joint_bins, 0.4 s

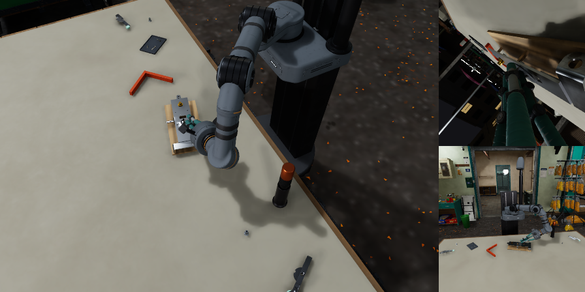R joints -21 -27 76 80 -69 101 -138, 483 94 54, -1 -91 -42, 0 42 -91, 9. Torso joints 722. Base. Camera 743 882 1025, -25 -53 -81, -90 45 -2

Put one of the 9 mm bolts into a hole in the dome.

104 153 164 86 91 180 99 0 128 128 128 128
